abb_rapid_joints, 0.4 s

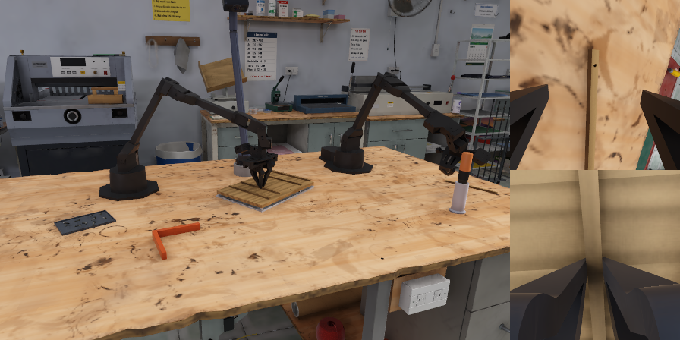R joints 66 31 81 0 68 37, 256 -27 797, 0 0 -100, 49 -87 0, 8. L joints -16 25 93 -37 81 20, 408 693 834, -39 50 -77, -26 74 62, 59. Camera 1417 -471 1230, -90 33 -29, 34 94 1
T_ROB_R: MoveAbsJ [66.2,31.2,80.9,0.0,67.9,36.6], vmax, fine, tool0;
T_ROB_R: g_MoveTo 8.1;
T_ROB_L: MoveAbsJ [-15.8,25.1,93.5,-36.7,80.9,19.9], vmax, fine, tool0;
T_ROB_L: g_MoveTo 59.4;

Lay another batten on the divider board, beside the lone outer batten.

T_ROB_R: MoveAbsJ [66.2,31.3,80.9,0.0,67.9,36.6], vmax, fine, tool0;
T_ROB_R: g_MoveTo 23.1;
